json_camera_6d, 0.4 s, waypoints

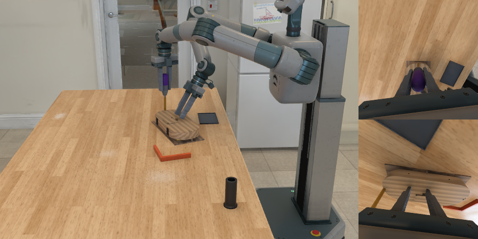R 3 -25 2085, -49 87 11, 39 33 -86, 50. L -73 -159 2143, -1 93 37, 85 -19 50, 34. Base. Camera 1562, -1 -93 -36
{"right": {"position": [0.003, -0.025, 2.085], "rotation": [0.784, 0.375, 0.496, 0.388, 0.328, -0.861], "gripper": 0.050}, "left": {"position": [-0.073, -0.159, 2.143], "rotation": [-0.534, -0.320, 0.783, 0.845, -0.195, 0.498], "gripper": 0.034}, "base": [0.000, 0.000, 0.000]}

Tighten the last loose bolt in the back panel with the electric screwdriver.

{"right": {"position": [0.003, -0.025, 2.085], "rotation": [0.784, 0.374, 0.495, 0.388, 0.327, -0.862], "gripper": 0.050}, "left": {"position": [-0.072, -0.160, 2.142], "rotation": [-0.532, -0.308, 0.789, 0.847, -0.198, 0.494], "gripper": 0.024}, "base": [0.000, 0.000, 0.000]}
